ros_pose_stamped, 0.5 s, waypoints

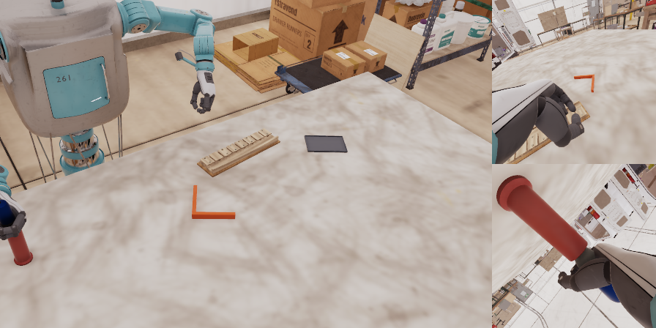R 608 -387 148, 76 -64 1, 64 76 4, 0, tips 34 42 120, 20 40 103, 5 41 94. L 392 306 162, 0 -41 -91, -100 -1 0, 0, tips 18 -36 106, 18 -58 107, 7 -43 74. Base. Camera 1556 -379 1060, -61 47 -64, 58 81 6
right_pose: {position: {x: 0.6080, y: -0.3866, z: 0.1484}, orientation: {x: 0.254, y: 0.658, z: -0.231, w: 0.670}}
right_gripper: {position: 0.0000}
right_thumb: {thumb_x: 0.0344, thumb_y: 0.0421, thumb_z: 0.1199}
right_index: {index_x: 0.0203, index_y: 0.0397, index_z: 0.1030}
right_middle: {middle_x: 0.0048, middle_y: 0.0408, middle_z: 0.0943}
left_pose: {position: {x: 0.3919, y: 0.3058, z: 0.1625}, orientation: {x: 0.696, y: -0.686, z: 0.149, w: 0.149}}
left_gripper: {position: 0.0000}
left_thumb: {thumb_x: 0.0177, thumb_y: -0.0360, thumb_z: 0.1063}
left_index: {index_x: 0.0183, index_y: -0.0584, index_z: 0.1075}
left_middle: {middle_x: 0.0066, middle_y: -0.0434, middle_z: 0.0741}
base: {forward: 0.0000, left: 0.0000, turn_left: 0.000}

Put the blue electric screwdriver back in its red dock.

right_pose: {position: {x: 0.6080, y: -0.3874, z: 0.1486}, orientation: {x: 0.253, y: 0.660, z: -0.230, w: 0.669}}
right_gripper: {position: 0.0960}
right_thumb: {thumb_x: 0.0151, thumb_y: -0.0119, thumb_z: 0.1238}
right_index: {index_x: 0.0215, index_y: 0.1053, index_z: 0.1245}
right_middle: {middle_x: 0.0045, middle_y: 0.1063, middle_z: 0.1255}
left_pose: {position: {x: 0.3918, y: 0.3057, z: 0.1626}, orientation: {x: 0.696, y: -0.687, z: 0.149, w: 0.149}}
left_gripper: {position: 0.0003}
left_thumb: {thumb_x: 0.0178, thumb_y: -0.0360, thumb_z: 0.1063}
left_index: {index_x: 0.0182, index_y: -0.0583, index_z: 0.1074}
left_middle: {middle_x: 0.0065, middle_y: -0.0434, middle_z: 0.0738}
